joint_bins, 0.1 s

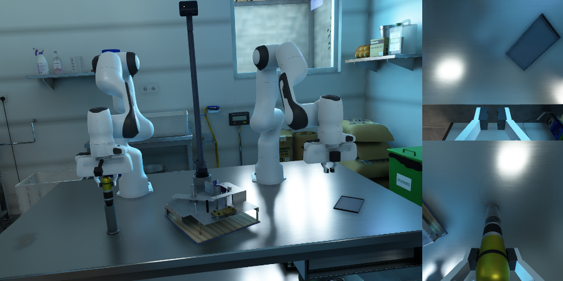R joints 8 -12 -12 155 -5 33 -1, 471 -387 201, 8 0 -100, 0 -100 0, 35. L joints -48 1 35 142 0 38 -14, 522 470 190, 0 0 -100, 0 100 0, 12. Camera 1630 -83 572, -98 9 -20, 10 99 -6

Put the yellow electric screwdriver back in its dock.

128 128 128 128 128 127 128 78 128 128 128 128 128 128 128 37
